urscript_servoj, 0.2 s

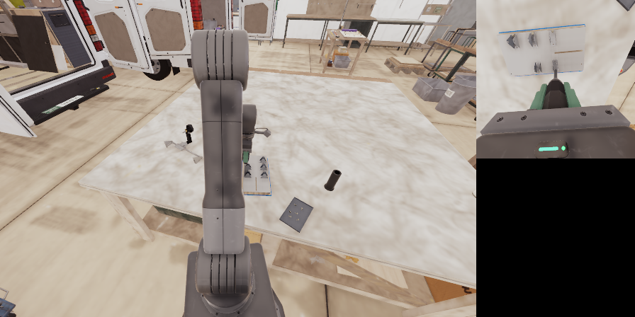R joints 8 38 88 0 54 -88, 532 -129 159, 0 0 -100, -98 17 0, 33. Torso joints 449. Base. Camera -87 -11 736, 73 -10 -68, -13 -99 0
servoj([0.1359, 0.6658, 1.5419, 0.0069, 0.9372, -1.5347])
rq_move(180)
set_torso([0.449])
set_base([0.000, 0.000, 0.0000])

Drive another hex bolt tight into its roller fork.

servoj([0.1343, 0.6672, 1.5481, 0.0018, 0.9264, -1.5302])
rq_move(202)
set_base([0.000, 0.000, -0.0001])
